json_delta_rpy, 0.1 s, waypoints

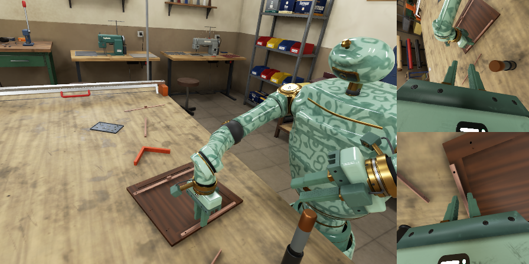R 618 -28 41, -1 0 -100, 14 -99 0, 21. L 525 188 299, 38 -67 -64, -50 43 -75, 26. Base. Camera 898 413 598, -43 -78 -45, -89 45 8

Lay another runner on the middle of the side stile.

{"right": {"position": {"x": 1.9, "y": 1.0, "z": 7.8}, "rotation": {"roll": -0.1, "pitch": 1.0, "yaw": -7.1}, "grip": 0.20}, "left": {"position": {"x": -0.2, "y": -0.7, "z": -0.2}}, "base": {"forward": 0.0, "left": -0.1, "turn_left": 0.0}}
